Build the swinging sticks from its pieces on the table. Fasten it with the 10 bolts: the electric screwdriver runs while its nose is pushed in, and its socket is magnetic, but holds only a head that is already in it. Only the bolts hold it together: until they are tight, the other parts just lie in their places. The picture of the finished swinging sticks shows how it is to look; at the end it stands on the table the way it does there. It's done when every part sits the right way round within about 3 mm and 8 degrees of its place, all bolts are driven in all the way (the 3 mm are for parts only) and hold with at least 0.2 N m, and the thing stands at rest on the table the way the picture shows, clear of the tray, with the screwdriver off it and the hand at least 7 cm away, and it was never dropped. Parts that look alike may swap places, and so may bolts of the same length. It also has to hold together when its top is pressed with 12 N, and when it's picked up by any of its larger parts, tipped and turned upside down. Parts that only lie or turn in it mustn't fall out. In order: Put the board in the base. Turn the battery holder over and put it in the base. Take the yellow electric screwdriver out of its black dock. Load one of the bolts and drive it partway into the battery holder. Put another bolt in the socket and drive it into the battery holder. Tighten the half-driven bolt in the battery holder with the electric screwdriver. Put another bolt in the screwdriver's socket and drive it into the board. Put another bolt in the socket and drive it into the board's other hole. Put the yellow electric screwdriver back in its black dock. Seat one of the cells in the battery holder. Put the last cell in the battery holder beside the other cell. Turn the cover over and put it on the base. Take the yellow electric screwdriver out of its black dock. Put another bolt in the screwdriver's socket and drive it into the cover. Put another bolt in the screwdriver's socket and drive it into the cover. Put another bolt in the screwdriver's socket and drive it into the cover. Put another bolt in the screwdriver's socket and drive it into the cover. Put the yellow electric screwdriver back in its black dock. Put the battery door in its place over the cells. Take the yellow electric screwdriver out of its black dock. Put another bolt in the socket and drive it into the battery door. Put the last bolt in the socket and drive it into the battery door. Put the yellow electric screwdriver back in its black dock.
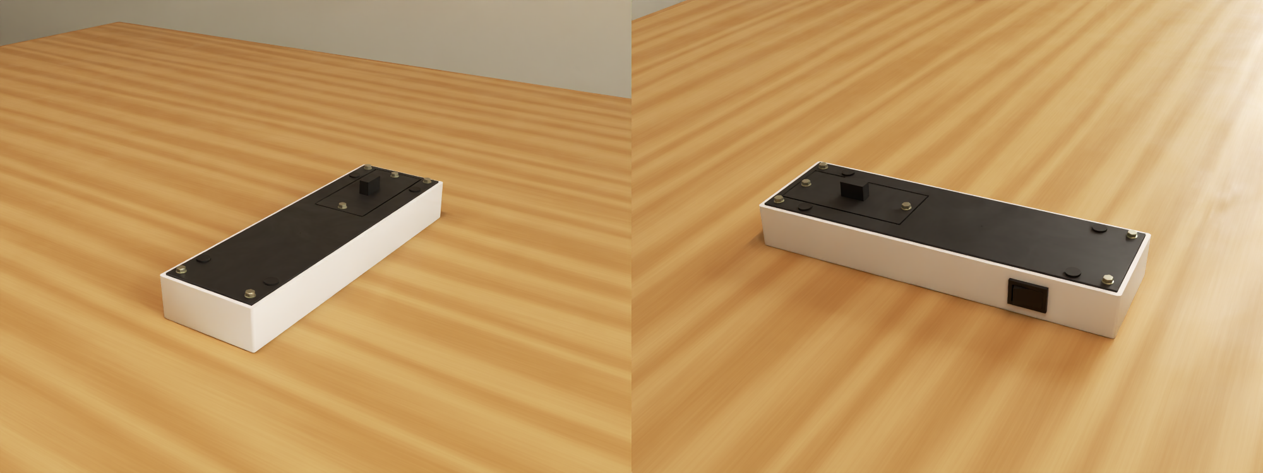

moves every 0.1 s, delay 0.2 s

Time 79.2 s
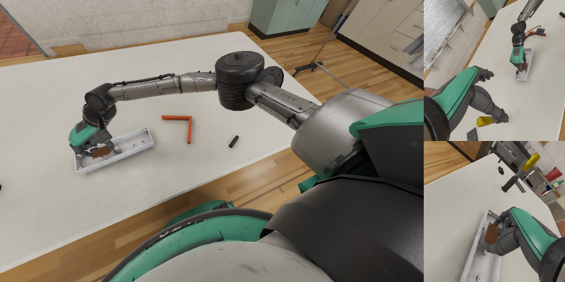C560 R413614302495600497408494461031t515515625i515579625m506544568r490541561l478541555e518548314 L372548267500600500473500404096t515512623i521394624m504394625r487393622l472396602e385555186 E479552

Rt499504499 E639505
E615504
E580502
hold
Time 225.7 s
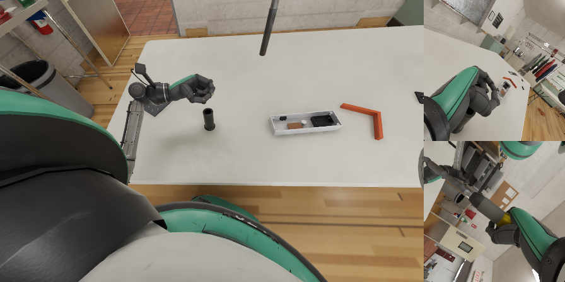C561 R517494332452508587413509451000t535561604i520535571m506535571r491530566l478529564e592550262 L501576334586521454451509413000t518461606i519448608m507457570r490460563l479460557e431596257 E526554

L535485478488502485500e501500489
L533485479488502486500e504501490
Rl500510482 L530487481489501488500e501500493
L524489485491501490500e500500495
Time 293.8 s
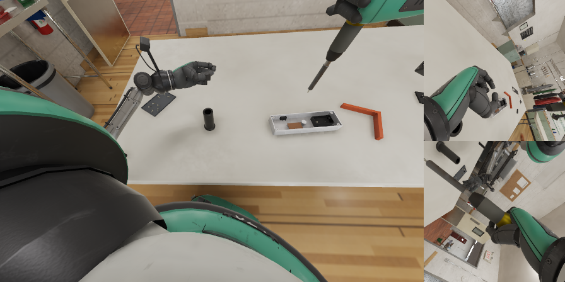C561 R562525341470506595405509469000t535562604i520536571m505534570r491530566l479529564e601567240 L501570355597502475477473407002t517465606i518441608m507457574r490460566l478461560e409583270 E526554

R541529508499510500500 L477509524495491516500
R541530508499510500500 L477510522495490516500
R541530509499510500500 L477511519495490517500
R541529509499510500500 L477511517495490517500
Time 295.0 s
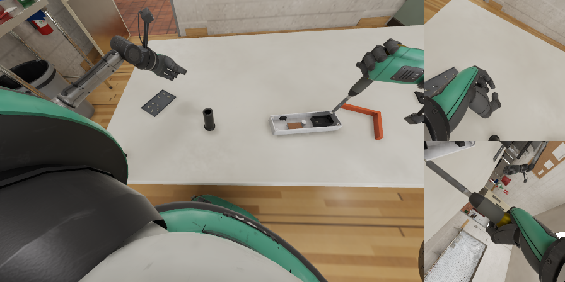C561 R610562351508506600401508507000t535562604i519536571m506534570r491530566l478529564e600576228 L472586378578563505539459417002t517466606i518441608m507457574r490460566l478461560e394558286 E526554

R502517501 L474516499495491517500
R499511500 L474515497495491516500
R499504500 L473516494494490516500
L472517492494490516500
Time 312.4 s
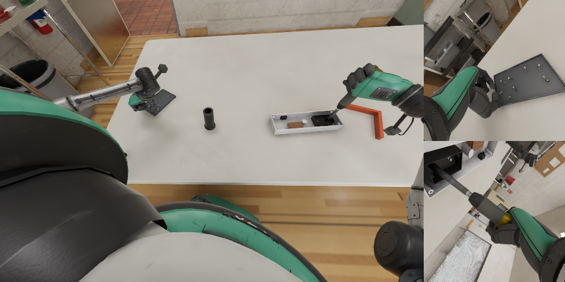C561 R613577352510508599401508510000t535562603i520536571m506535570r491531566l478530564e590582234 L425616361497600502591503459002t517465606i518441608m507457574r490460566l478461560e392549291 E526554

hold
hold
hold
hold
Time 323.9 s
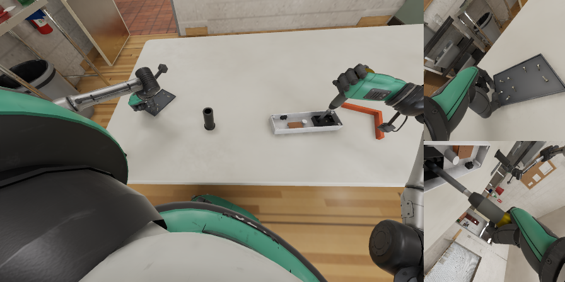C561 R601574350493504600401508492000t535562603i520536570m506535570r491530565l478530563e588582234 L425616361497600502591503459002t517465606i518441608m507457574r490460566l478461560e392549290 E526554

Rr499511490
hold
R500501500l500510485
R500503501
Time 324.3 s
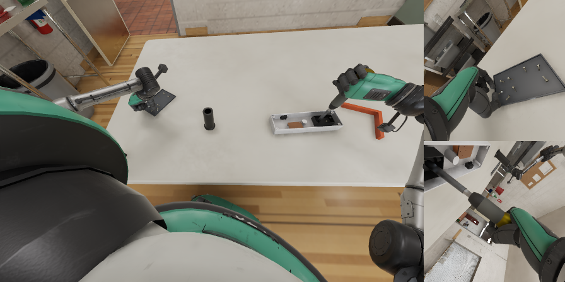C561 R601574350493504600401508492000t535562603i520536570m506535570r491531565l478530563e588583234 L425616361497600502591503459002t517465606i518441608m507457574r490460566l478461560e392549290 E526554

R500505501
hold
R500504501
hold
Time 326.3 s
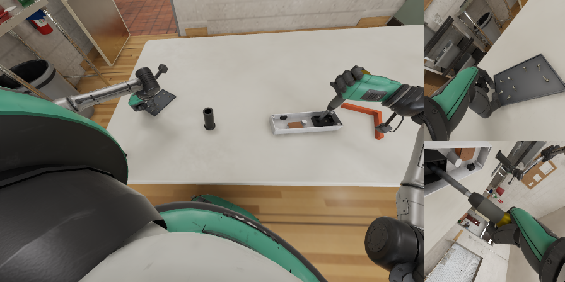C561 R601576351493505600401508492000t535562603i520536570m505535570r491531565l479530563e587583236 L425616361497600502591503459002t517465606i518441608m507457574r490460566l478461560e392549291 E526554

hold
hold
Rr499511489l499509486
hold
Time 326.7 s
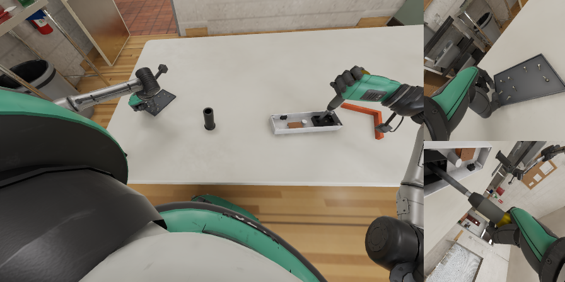C561 R601577351493506600401508492000t535562603i520536570m505535570r491531565l479530563e587582236 L425616361497600502591503459002t517465606i518441608m507457574r490460566l478461560e392549291 E526554

hold
hold
hold
R500507500e493504501
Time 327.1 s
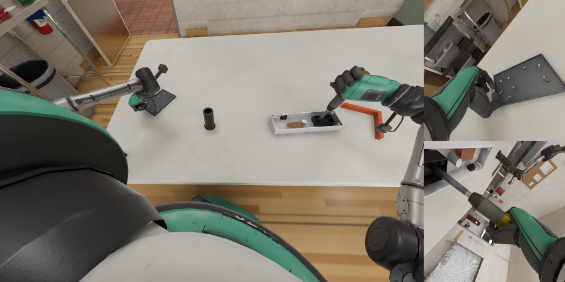C561 R601577351493506600401508492000t535562603i520536570m505535570r491531565l478530563e587582236 L425616361497600502591503459002t517465606i518441608m507457574r490460566l478461560e392549291 E526554

hold
hold
Rr499511490
R501507501
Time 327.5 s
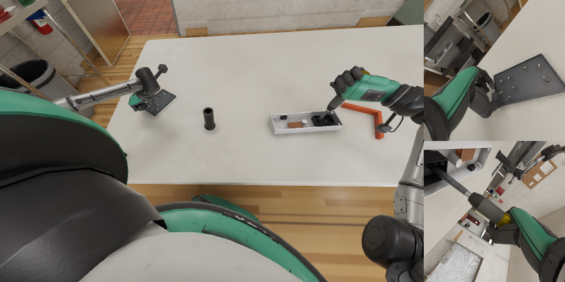C561 R601577351493506600401508492000t535562603i520536570m505535570r491531565l478530563e586583237 L425616361497600502591503459002t517465606i518441608m507457574r490460566l478461560e392549291 E526554

hold
R500507500
Rl500509486
hold
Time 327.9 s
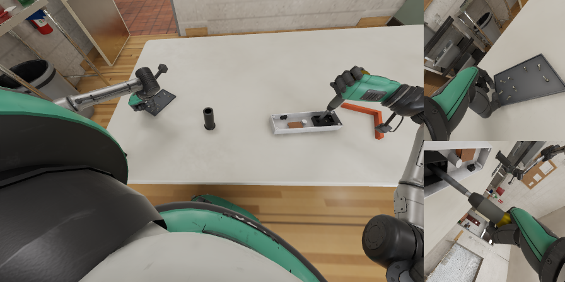C561 R601577351492506600401508492000t535562603i520536571m505535570r491531565l478530563e587583237 L425616361497600502591503459002t517465606i518441608m507457574r490460566l478461560e392549291 E526554

hold
hold
Rl500509485
hold
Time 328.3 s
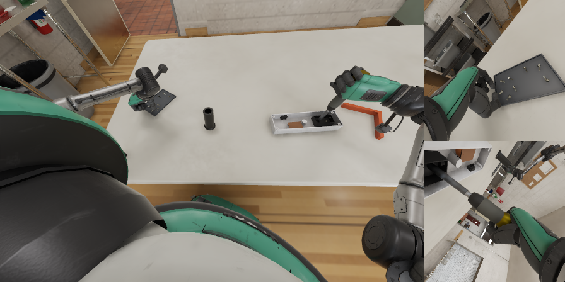C561 R601577351493506600401508492000t535562603i520536571m505535570r491531565l478530563e587583237 L425616361497600502591503459002t517465606i518441608m507457574r490460566l478461560e392549291 E526554

hold
hold
Rr498510489
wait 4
R500508501
Rr499511489
hold
hold
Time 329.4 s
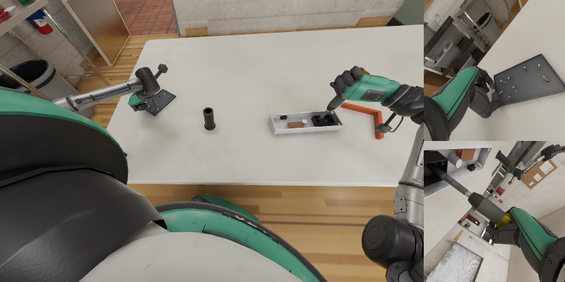C561 R601577351493506600401508492000t535562603i520536570m505535570r491531565l478530563e587583237 L425616361497600502591503459002t517465606i518441608m507457574r490460566l478461560e392549291 E526554

hold
hold
hold
hold
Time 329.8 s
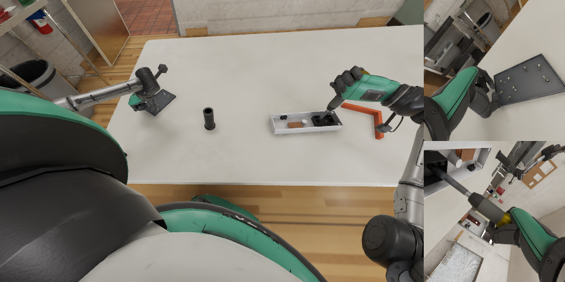C561 R601577351493506600401508492000t535562603i520536570m505535570r491531565l478530563e587583237 L425616361497600502591503459002t517465606i518441608m507457574r490460566l478461560e392549291 E526554

Ri501508485
hold
hold
hold
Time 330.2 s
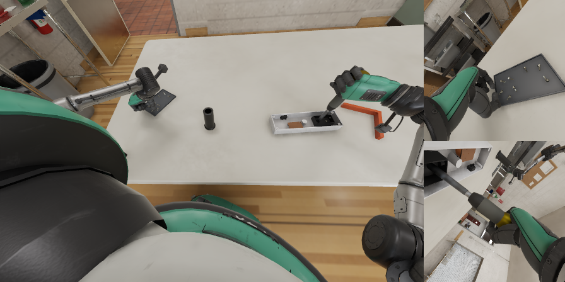C561 R601577351493506600401508492000t535562603i520536570m505535570r491531565l478530563e587583237 L425616361497600502591503459002t517465606i518441608m507457574r490460566l478461560e392549291 E526554

Rr499511490
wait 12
Ri502508486
hold
hold
hold
hold
hold
hold
Rl500509484
hold
hold
hold
Ri501508486
hold
hold
hold
hold
hold
Rl500509485
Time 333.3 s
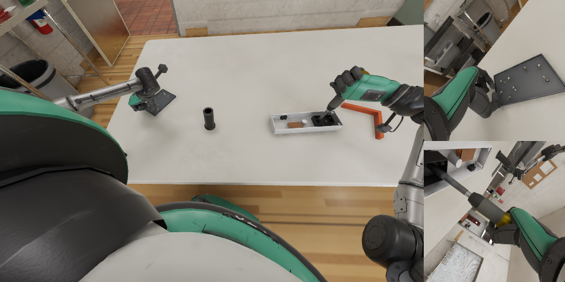C561 R601577351493506600401508492000t535562603i520536570m505535570r491531565l478530562e587583237 L425616361497600502591503459002t517465606i518441608m507457574r490460566l478461560e392549291 E526554

Rm500509488
hold
Rr498510489
hold
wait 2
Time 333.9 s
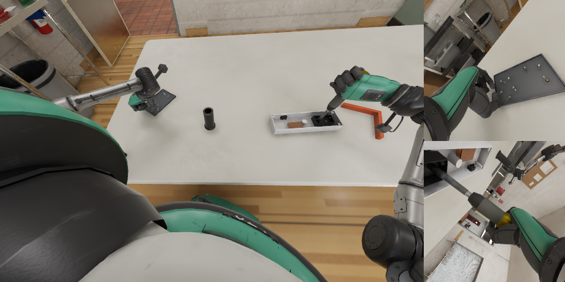C561 R601577351493506600401508492000t535562603i520536570m506535570r491531565l478530562e587583237 L425616361497600502591503459002t517465606i518441608m507457574r490460566l478461560e392549291 E526554

hold
R500507500 L501501501500501500500
R500506499 L501504501500503500500
R501504499 L500507501500505500500
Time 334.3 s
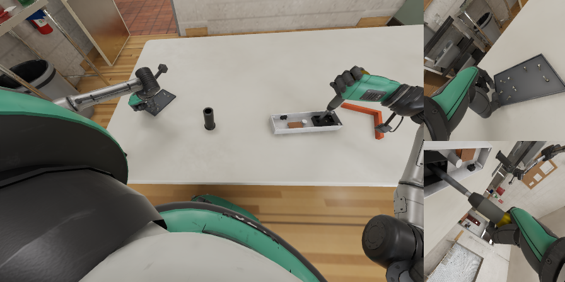C561 R601577351493506600401508492000t535562603i520536570m506535570r491531565l478530562e587583237 L425616361497600502591503459002t517465606i518441608m507457574r490460566l478461560e392549291 E526554

R500501500501500500500r499511490 L500510500500507500500
R499500503499500499500 L499511500500507500500
R498503510494500498500 L500509500500505500500
R497508517488500497500m500508487 L500506500
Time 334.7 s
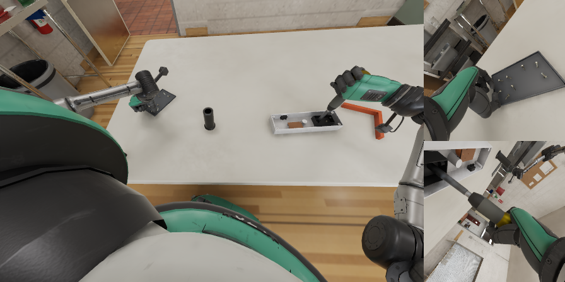C561 R601577351493506600401508492000t535562603i520536570m506535570r491531565l478530562e586583236 L425619361497600502589503454002t517465606i518441608m507457574r490460566l478461560e391547290 E526554

R496511522485500496500
R495513523484500496500 L500501501
R495514522484500496500
R497513519486500496500
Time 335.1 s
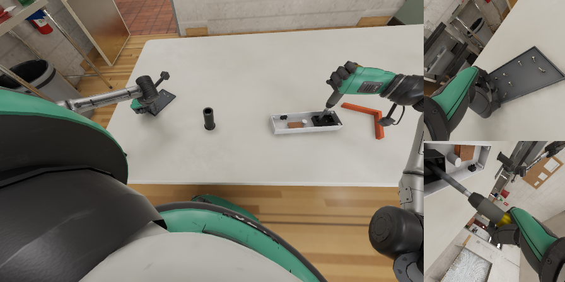C561 R600579356493521598401510491000t535562603i520536570m506535570r491531565l478530562e589578242 L425621361497600502586503450002t517465606i518441608m507457574r490460566l478461560e391547289 E526554

R498509512490500497500m499508487
R499503506
R500496501499500499500
R500488499
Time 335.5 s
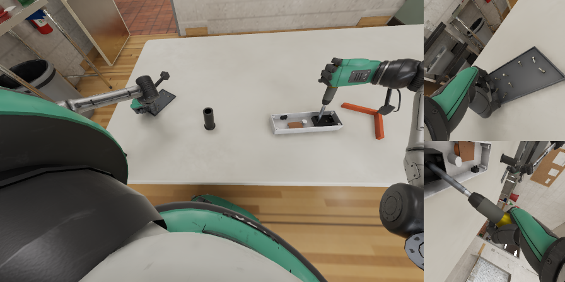C561 R598584364494540592401512489000t535562603i520536570m506535570r491531565l478530562e591570250 L425622361497600502586503450002t517465606i518441608m507457574r490460566l478461560e391548289 E526554

R500476499
R500470500
R500473500m500508487
R500482500
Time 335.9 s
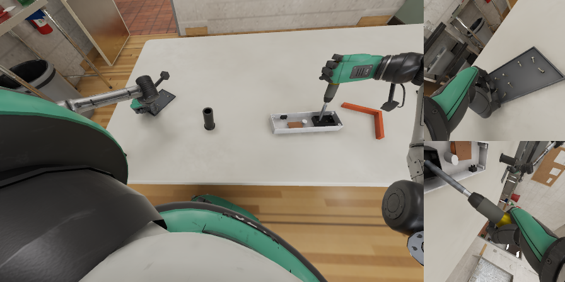C561 R598580364495541591401512489000t535562603i520536570m505535570r491531565l478530562e591568251 L425621361497600502586503450002t517465606i518441608m507457574r490460566l478461560e391547289 E526554

hold
R500496500
Rl500509486
R499499499
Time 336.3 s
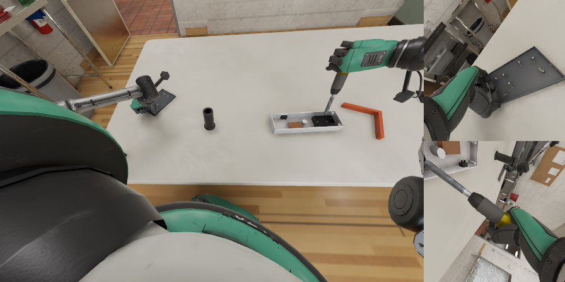C561 R598572364495540591401513489000t535562603i520536570m505535570r491531565l478530562e592566252 L425622361497600502586503450002t517465606i518441608m507457574r490460566l478461560e391547289 E526554

hold
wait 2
L500501499
hold
L499502499
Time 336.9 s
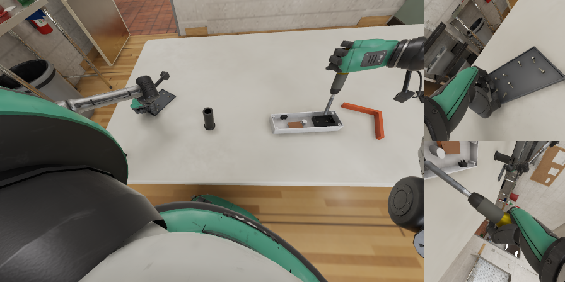C561 R598572364495540591401513489000t535562603i520536570m505535570r491531565l479530562e592566252 L425622361497600502586503450002t517465606i518441608m507457574r490460566l478461560e391548289 E526554

Ri500508485 L499502500
L500500500
hold
Rt499503498
Rt499504498i501508485
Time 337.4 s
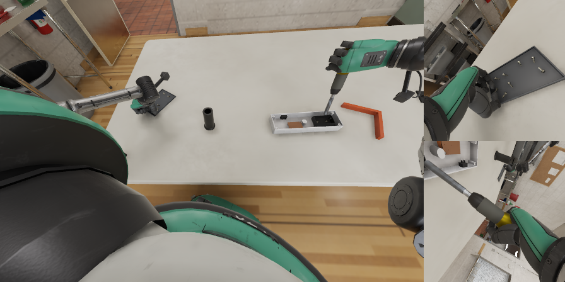C561 R598572364495540591401513489000t535562603i519536570m505535570r491531565l479530562e592566252 L425622361497600502586503450002t517465606i518441608m507457574r490460566l478461560e391548289 E526554

hold
Rt499505497
Rt498505497
Rt499504498
Rt499502499
Lt501500501
hold
L499500499t500496500i500504500
Rt499503498i502508485 Lt500496500i500505500
Rt499504498 L499500500
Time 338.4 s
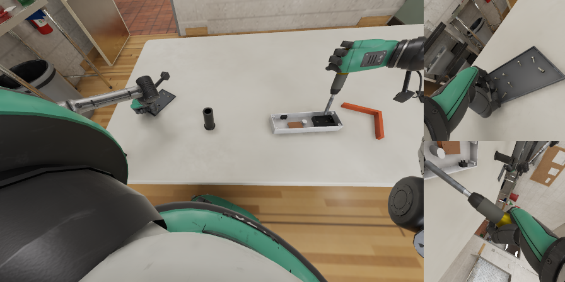C561 R598572364495540591401513489000t535563603i519536570m505535570r491531565l479530562e592566252 L425622361497600502586503450001t518465606i518441608m507457574r490460566l478461560e391548289 E526554

Rt499503498 L500497500t500498500i501505500
Rl499509486 Li501504500
L500501500t500497500
Lt500496500
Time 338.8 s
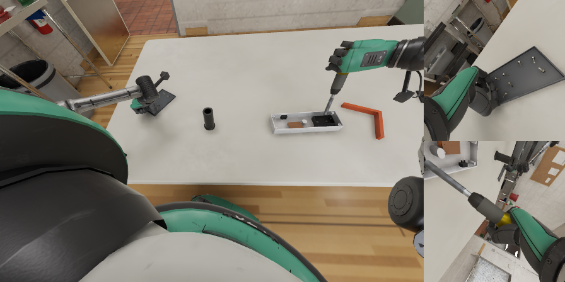C561 R598572364495540591401513489000t535563603i520536570m505535570r491531565l479530562e592566252 L425621361497600502586503450000t518461606i519447608m507457574r490460566l478461560e391547289 E526554

Lt500500499
Lt500500499i500502499m500500499r500500499l500500498
Lm500500498r500500498
Lt500498499i500502499m500500497r500500497l500500498
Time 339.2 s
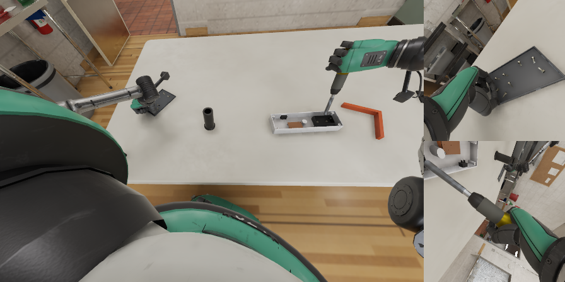C561 R598572364495540591401513489000t535563603i520536570m505535570r491531565l478530562e592566252 L425622361497600502586503450000t517461607i520448608m507457574r490460566l478461560e391548289 E526554

L500498499l501500498
L500495499m500500498
L499491500
Ri501508486 L500488500
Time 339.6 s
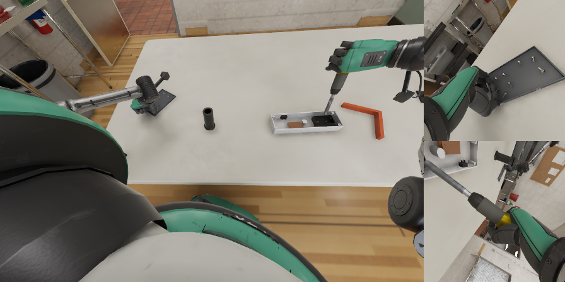C561 R598572364495540591401513489000t535563603i520536570m505535570r491531565l478530562e592566252 L425621361497600502586503450000t517461606i519448608m507457571r490460563l479461557e391548289 E526554

Rl500510486 L500488500r500499499
L500490500
hold
hold
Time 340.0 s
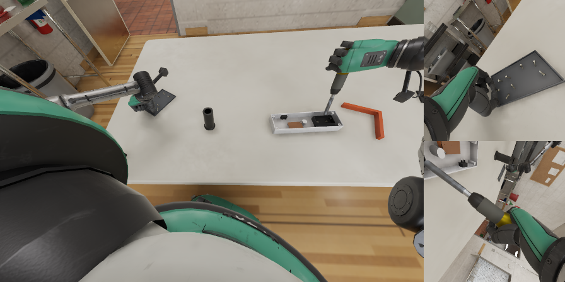C561 R598572364495540591401513489000t535563603i520536570m505535570r491531565l478530562e592566252 L425617361497600502586503450000t517461606i519448608m507457570r490459563l479461557e390544290 E526554

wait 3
Rl500509486
hold
hold
R499498499 L499499499
R496495498 L500496500
R492491496500499500500 L502492501500501499500
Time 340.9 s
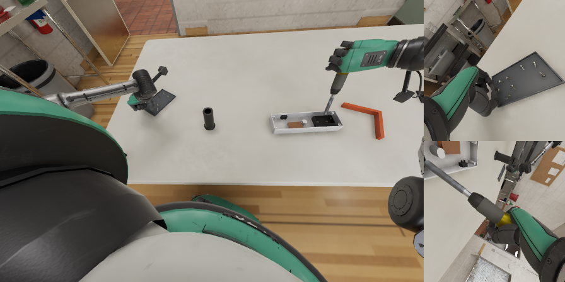C561 R598572364495540591401513489000t535563603i520536570m505535570r491531565l479530562e592566252 L425616361497600502586503450000t517461606i519448608m507457570r490459562l479461557e390543290 E526554

R485484493501497501500 L508487505501502497500
R478477490502496502500 L514483508502504494500
R470470487503495502500 L522480513502506490500
R466466486504495502500 L528478516503507487500
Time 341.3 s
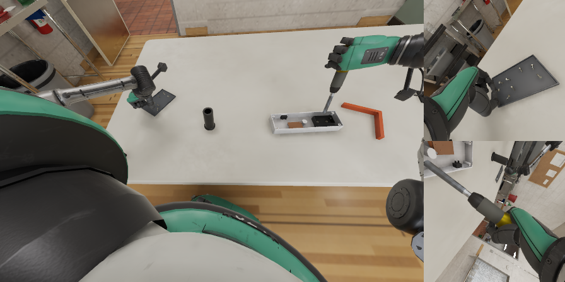C561 R594568362492539592402512487000t535563603i520536570m505535570r491531565l479530562e592568251 L427613362500600503586501448000t517461606i519448608m507457570r490459562l479461557e389541290 E526554

R464464485504494502500l499509486 L533478517504508485500
R465464485503494502500 L534479517504509484500
R465464485503494502500 L534479516504509484500
R465464485504494503500 L533480514504509484500
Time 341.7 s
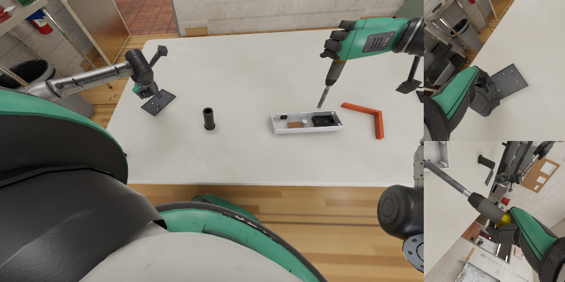C561 R582556358486534593402511481000t535563603i520536570m505535570r491531565l478530562e590571249 L437606368515599506580491441000t517461606i519448608m507457570r490459562l479461557e390540291 E526554

R464465485504494503500i501508485e498500502 L533480512505509484500e501503500
R464465484504494502500e504496501 L533481509504509484500
R464464484504494502500 L532481507504509484500
R464464485504494502500l500509486 L532483505504509484500
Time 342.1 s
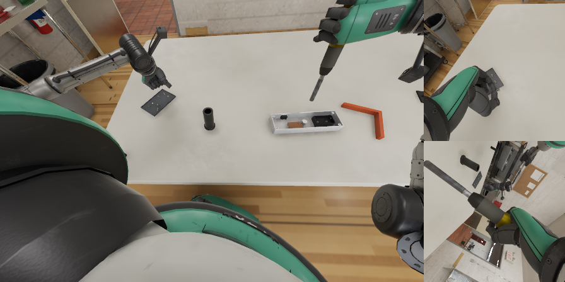C561 R565540351477527593404509474000t535563603i520536570m505535570r491531565l478530562e588572250 L454596374540591507567476429000t517461606i519448608m507457570r490459562l479461557e391543291 E526554

R465464486504494502500e504490506 L531484503505509484500
R465464485503494502500 L530484502505509483500
R466465484503494502500e502489509 L530485499504509483500
R465465484504494503500e501488510 L530485497504509484500
